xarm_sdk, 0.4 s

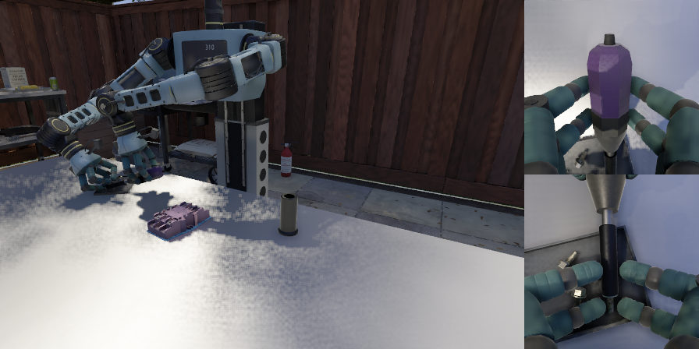R 467 -98 12, -28 60 -75, 91 42 0, 13, tips 19 -14 109, 19 14 109, -19 13 108, -19 -13 107. L 417 3 51, -13 26 -96, 90 43 0, 27, tips 19 20 130, 19 -23 131, -19 -23 131, -19 20 130. Base. Camera 998 734 375, -82 -47 -34, -50 87 1
right.set_servo_cartesian([467.4, -98.0, 11.7, 179.8, -41.6, 114.9])
right.set_gripper_position(96)
right.move_thumb(18.6, -14.5, 109.3)
right.move_index(18.6, 14.3, 109.2)
right.move_middle(-18.6, 12.8, 107.6)
right.move_ring(-18.6, -13.2, 107.5)
left.set_servo_cartesian([416.9, 2.7, 51.5, -179.8, -17.0, 115.7])
left.set_gripper_position(206)
left.move_thumb(18.5, 20.1, 130.5)
left.move_index(18.6, -23.2, 130.9)
left.move_middle(-18.6, -22.7, 130.7)
left.move_ring(-18.6, 20.4, 130.4)
base.move(0.0, 0.0, 0.0)

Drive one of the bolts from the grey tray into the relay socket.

right.set_servo_cartesian([469.3, -100.9, 13.3, 179.9, -41.9, 114.8])
right.set_gripper_position(101)
right.move_thumb(18.6, -14.7, 109.3)
right.move_index(18.6, 14.2, 109.2)
right.move_middle(-18.6, 19.8, 110.6)
right.move_ring(-18.6, -19.2, 110.5)
left.set_servo_cartesian([416.7, 3.5, 53.6, -179.8, -16.9, 115.7])
left.set_gripper_position(93)
left.move_thumb(18.7, -3.2, 121.0)
left.move_index(18.6, 14.0, 112.7)
left.move_middle(-18.6, 17.3, 105.9)
left.move_ring(-18.6, -18.5, 105.4)
base.move(0.1, 0.1, 0.0)
